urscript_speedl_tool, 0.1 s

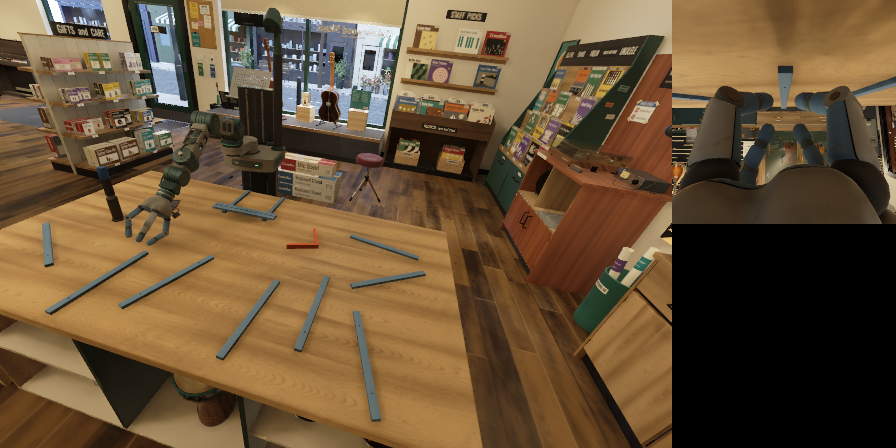R -637 620 832, -25 62 -75, 53 -56 -64, 46, tips 0 -32 158, 33 0 158, 0 32 158, -33 0 158. Base. Camera 695, 5 51 86, 99 -10 0

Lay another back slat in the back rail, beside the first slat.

speedl(in_tool([0.002, -0.003, 0.106, 0.05, -0.03, 0.04]), a=5)
rq_move(183)
set_thumb([0.000, 0.000, 0.000])
set_index([0.000, 0.000, 0.000])
set_middle([0.000, 0.000, 0.000])
set_ring([0.000, 0.000, 0.000])
set_base([0.000, 0.000, 0.00])
